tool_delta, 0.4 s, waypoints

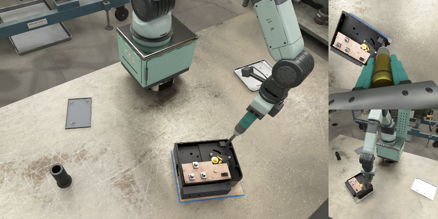R 305 599 429, -12 99 3, 64 6 76, 33. Camera 829, 6 80 60, 100 -8 0

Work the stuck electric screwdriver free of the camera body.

R499504498503500499467
